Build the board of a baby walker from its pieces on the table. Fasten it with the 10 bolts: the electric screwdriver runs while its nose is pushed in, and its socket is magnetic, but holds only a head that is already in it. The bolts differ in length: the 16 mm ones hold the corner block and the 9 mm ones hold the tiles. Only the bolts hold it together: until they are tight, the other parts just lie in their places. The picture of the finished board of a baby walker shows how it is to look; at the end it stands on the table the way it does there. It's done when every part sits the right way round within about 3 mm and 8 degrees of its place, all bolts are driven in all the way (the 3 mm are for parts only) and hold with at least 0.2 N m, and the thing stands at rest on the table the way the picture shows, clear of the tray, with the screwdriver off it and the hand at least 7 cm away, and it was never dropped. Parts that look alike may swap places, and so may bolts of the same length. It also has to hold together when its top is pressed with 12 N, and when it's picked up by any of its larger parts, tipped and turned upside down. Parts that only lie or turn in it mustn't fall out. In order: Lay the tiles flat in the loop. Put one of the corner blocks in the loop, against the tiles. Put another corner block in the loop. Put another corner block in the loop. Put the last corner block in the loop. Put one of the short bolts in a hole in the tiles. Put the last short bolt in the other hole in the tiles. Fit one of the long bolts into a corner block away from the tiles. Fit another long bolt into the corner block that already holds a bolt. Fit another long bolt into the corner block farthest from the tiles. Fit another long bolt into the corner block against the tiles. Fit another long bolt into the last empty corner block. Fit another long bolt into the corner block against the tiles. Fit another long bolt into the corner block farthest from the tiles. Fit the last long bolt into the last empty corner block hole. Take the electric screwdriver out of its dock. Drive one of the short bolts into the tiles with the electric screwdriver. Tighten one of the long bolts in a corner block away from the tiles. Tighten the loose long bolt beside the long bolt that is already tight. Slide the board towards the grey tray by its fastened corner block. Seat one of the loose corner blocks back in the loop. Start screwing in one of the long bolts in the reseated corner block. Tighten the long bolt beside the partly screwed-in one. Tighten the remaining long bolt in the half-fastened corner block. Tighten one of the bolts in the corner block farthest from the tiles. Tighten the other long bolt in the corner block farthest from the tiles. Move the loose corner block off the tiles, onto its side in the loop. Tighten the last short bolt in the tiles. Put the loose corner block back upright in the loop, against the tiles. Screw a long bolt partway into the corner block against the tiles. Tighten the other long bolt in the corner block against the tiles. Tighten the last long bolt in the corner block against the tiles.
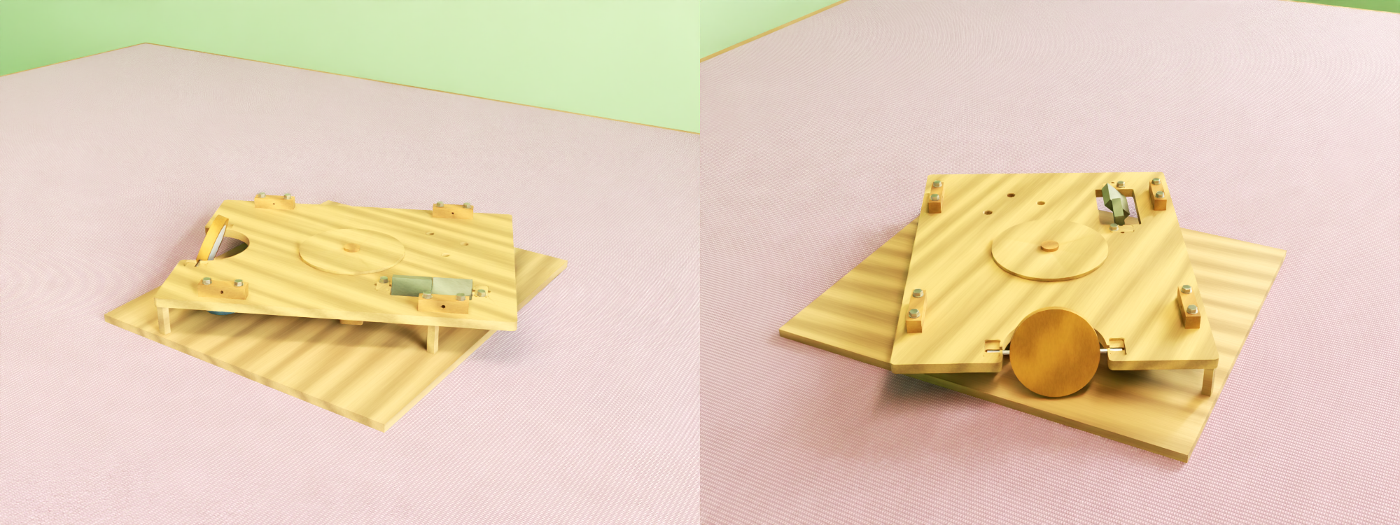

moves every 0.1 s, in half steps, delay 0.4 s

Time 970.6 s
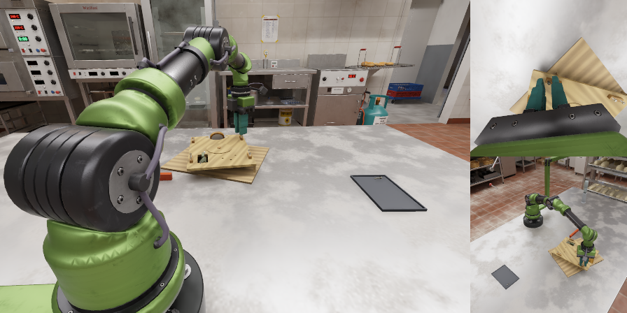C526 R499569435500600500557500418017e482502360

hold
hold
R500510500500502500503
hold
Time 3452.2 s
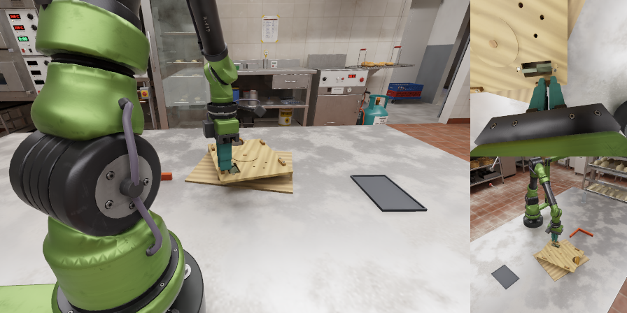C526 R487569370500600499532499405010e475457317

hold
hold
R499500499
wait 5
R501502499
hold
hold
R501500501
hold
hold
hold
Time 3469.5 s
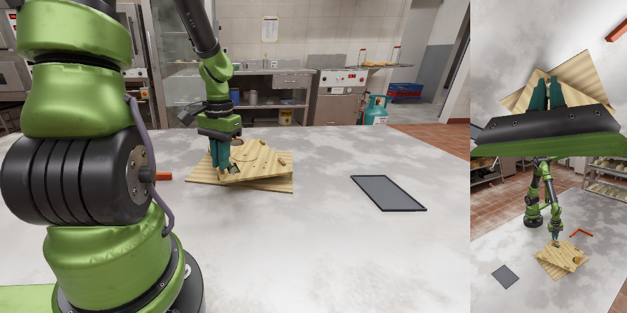C526 R485568368500600500414500551011e465456317

R504500501500422500500
R504500501500422500500
R503500500500424500500
R501500501500424500500
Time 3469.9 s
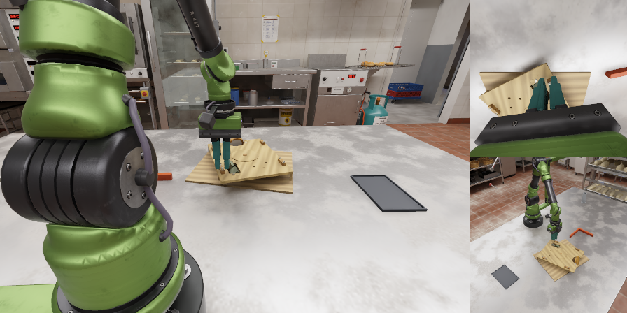C526 R486568368500600500400500497011e468455316

R502500504500422500500
R502500504500422500500
R503500503500424500500
R503500503500424500500
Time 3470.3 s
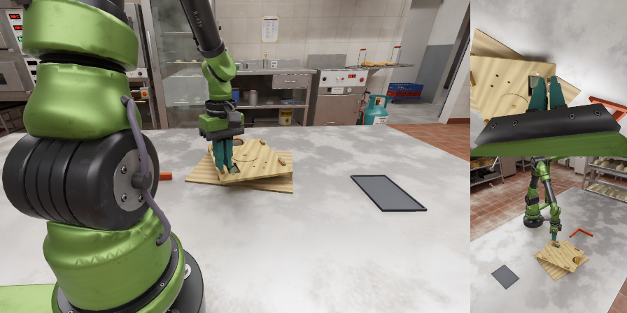C526 R487568368500600500418500443011e470455316

R502500504500424500500
R499500504500422500500
R499500504500428500500
R500500503500444500500
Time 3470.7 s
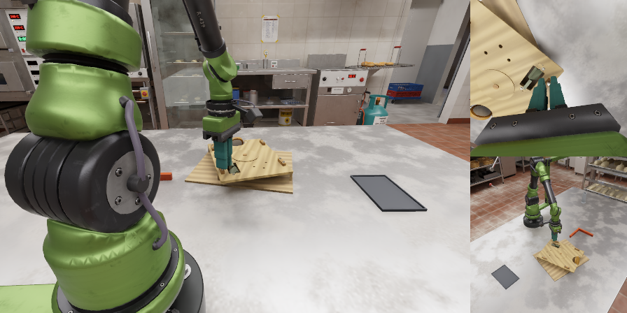C526 R487568369500600500461500408011e472456316

R500500503500462500500
R499500501500482500500
hold
hold
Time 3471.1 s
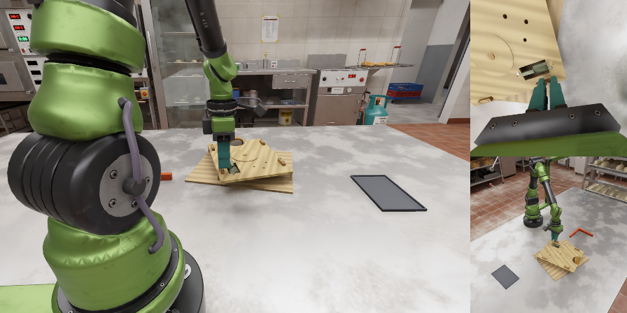C526 R487568370500600500516500401011e474456316

hold
hold
hold
hold
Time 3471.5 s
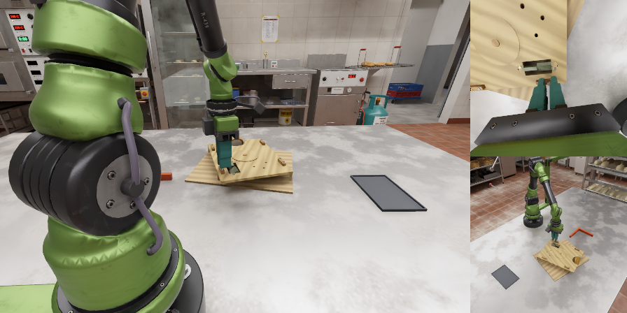C526 R487568370500600500532500405011e474456316

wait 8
R500502500
R501506499
R501508499
R501506499
R500504500
hold
R500502503
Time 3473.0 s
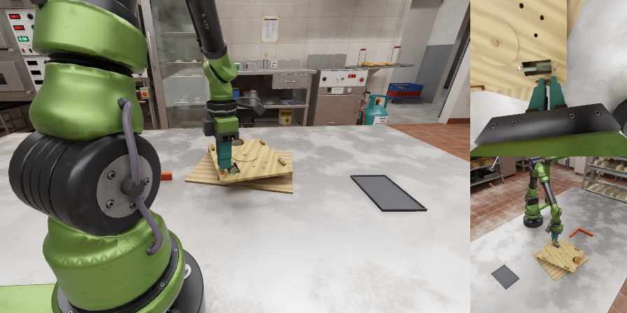C526 R487569370500600500532500405011e474456317

hold
hold
hold
hold
